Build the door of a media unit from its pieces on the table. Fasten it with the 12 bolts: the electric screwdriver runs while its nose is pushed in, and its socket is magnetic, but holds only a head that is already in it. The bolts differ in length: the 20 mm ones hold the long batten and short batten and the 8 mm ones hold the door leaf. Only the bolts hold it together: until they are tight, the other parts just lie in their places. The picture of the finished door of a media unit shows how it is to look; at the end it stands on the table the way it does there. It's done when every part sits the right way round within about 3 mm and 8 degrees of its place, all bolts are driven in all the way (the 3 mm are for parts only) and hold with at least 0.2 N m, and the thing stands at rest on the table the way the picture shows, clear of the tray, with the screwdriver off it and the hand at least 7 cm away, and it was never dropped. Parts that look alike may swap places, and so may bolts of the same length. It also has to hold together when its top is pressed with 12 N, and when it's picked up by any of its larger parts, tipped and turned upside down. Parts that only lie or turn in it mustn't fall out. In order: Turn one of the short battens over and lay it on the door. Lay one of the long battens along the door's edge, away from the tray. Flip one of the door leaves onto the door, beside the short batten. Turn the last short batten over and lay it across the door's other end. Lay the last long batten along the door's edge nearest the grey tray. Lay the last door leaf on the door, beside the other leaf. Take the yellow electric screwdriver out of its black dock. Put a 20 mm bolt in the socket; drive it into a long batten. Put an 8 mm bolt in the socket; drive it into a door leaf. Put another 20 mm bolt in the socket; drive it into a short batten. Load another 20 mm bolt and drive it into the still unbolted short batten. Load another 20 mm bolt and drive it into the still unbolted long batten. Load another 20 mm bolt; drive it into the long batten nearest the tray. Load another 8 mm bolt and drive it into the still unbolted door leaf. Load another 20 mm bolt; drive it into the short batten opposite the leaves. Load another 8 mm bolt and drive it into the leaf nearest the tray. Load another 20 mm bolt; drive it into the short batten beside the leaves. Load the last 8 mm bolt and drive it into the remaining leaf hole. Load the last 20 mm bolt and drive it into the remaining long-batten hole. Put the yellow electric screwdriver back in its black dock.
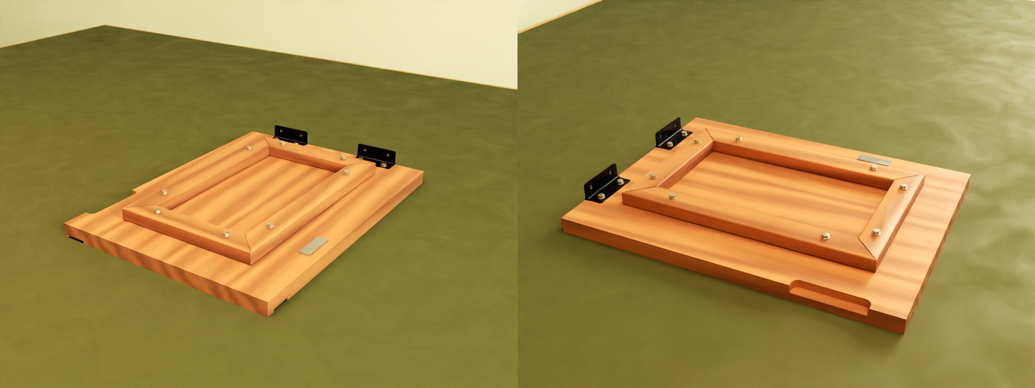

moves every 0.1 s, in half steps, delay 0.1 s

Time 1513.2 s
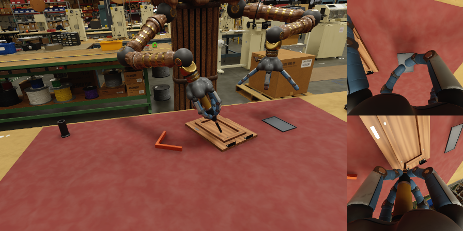C526 R542613473543590495572462442025t500477678i521500677m500522677r478501678e437557549 L628609533500600500544500590005t500512663i646500657m500488663r354500657e707526601

Rt496528481
Rt496528481
Rt496528481
Rt496528481
Rt496528481
Rt496528481
Rt496528481m502469480r541491468
Rt496528481i478501487
Rt496528481
Rt496528481
Rt496528481m501469480
Rt496528481
Rt496528481
Rt496528481
Rt496528481
Rt496528481
Rt496528481
Rt496528481
Rt496528481
Rt496528481
Rt496528481
Rt496528481
Rt496528481
Rt496528481
Rt496528481
Rt496528481
Rt496528481
Rt496528481
Rt496528481
Rt496528481
Rt496528481
Rt496528481i478501488
Rt496528481
Rt496528481
Rt496528481
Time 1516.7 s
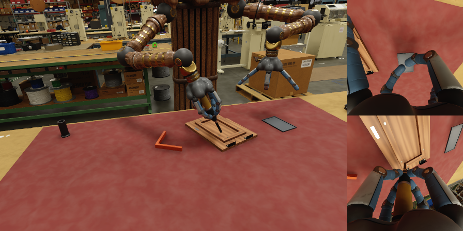C526 R542613473543590495572462442025t500477678i521500678m500522677r478501678e437557549 L628609533500600500544500590005t500512663i646500657m500488663r354500657e707526601

Rt496528481
Rt496528481
R498494504t496528481
R498486504t496528481
R494476503t496528481
R482464504t496528481
R470454506500500502500t496528481e480474498
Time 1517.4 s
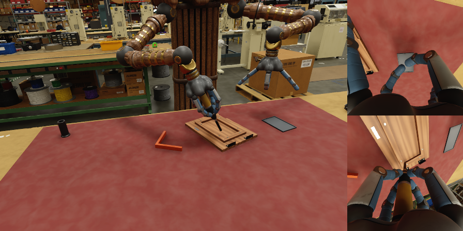C526 R541610473543590495572462442025t500477678i521499678m500522677r478501678e436557549 L628609533500600500544500590005t500512663i646500657m500488663r354500657e707526601

R455442508500500504500t496528481
R441432509500500504500t496528481
R429434513500500504500t496528481
R419440514501500506500t496528481e454464520
R411452517501500506500t496528481
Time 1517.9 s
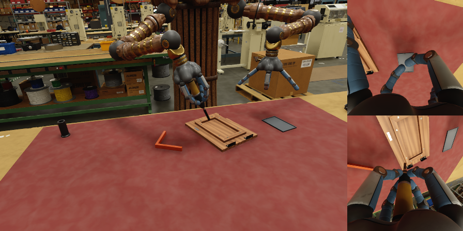C526 R526595475540591494573464442025t500477678i521500678m500522677r478501678e427549552 L628609533500600500544500590005t500512663i646500657m500488663r354500657e707526601

R405464517501500506500t496528481r541491468e453474530
R404478520501500506500t496528481
R402486520503500508500t496528482m501470481
R400492520503498508500t496528482e458484537
R399494516501498508500t496528482 Le497494492
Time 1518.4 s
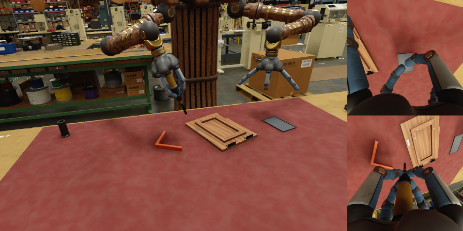C526 R500588480535594495575469442025t500477678i521500678m500522677r478501678e413544562 L628609533500600500544500590005t500512663i646500657m500488663r354500657e707526601

R399496516501500508500t496528481
R399498516501500508500t496528481e467486540
R401496518501500508500t496528481
R401492518501500508500t496528481r542491467
R403492518501500508500t496528481e472484536
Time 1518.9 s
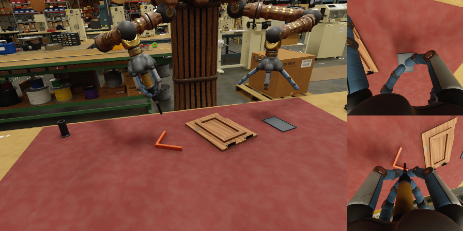C526 R472588484529596495577474442025t500477678i521500678m500522677r478501678e401540575 L628609533500600500544500590005t500512663i646500657m500488663r354500657e707525600

R403494518501500508500t496528481m500470481r541491468
R401496518501500508500t496528481e474482535
R399496518499500508500t496528481
R400496520499500510500t496528481
R402498520501500508500t496528481e482482532
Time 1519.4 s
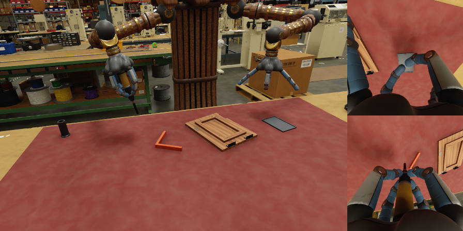C526 R445588488523597495579478442025t500477678i521500678m500522677r478501678e393537587 L628609533500600500544500590005t500512663i646500657m500488663r354500657e707525600

R402496520501500508500t496528481
R402494520501500508500t496528481
R404494520501500508500t496528481e485482526
R404494520499500508500t496528481i477500487
R400496522499500510500t496528481e489482524
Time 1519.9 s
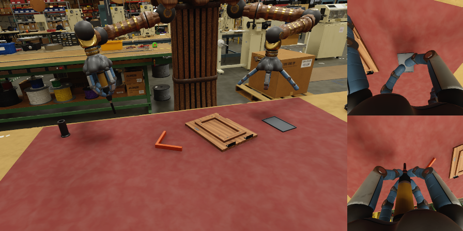C526 R414588493516599495580484443025t500477678i521500678m500522677r478501678e387532599 L628609533500600500544500590005t500512663i646500657m500488663r354500657e707525600

R400498522501500510500t496528481
R402496520501502508500t496528481e492480515
R403496518499502508500t496528481
R401494518499500508500t496528481
R404494520501500508500t496528481e493480507
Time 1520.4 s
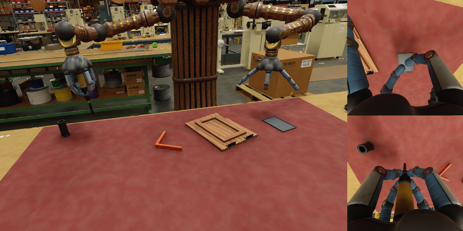C526 R389588497510599495581489442025t500477678i521500678m500522677r478501678e385529604 L628609533500600500544500590005t500512663i646500657m500488663r354500657e707525600

R404496520501500510500t496528481
R404498520499500510500t496528481
R401498518499500508500t496528481e500484498
R403500518499500508500t496528481r541492468
R417502514499500508500t496528481
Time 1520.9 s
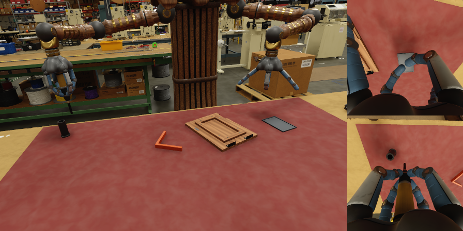C526 R359589502503600496582495443025t500478678i521500678m500522677r479501678e384524606 L628608533500600500544500590005t500512663i646500657m500488663r354500657e707525600

R435502512501502508500t496528481
R455496509t496528482e501488488
R473494507498500504500t496528482
Rt496528481
R498494502t496528481
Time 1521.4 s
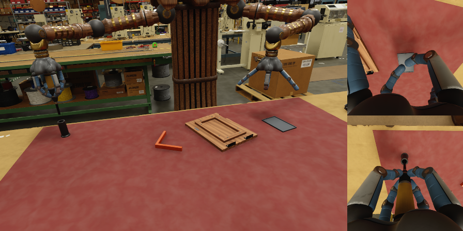C526 R347590504500600496582498442025t500478678i522500678m501522677r479501678e384523605 L628608533500600500544500590005t500512663i646500657m500488663r354500657e707525600

Rt496528481m499470481
R502496502500500502500t496528482r541492469
Rt496528481i477499486
Rt496528481r540492469
Rt496528481
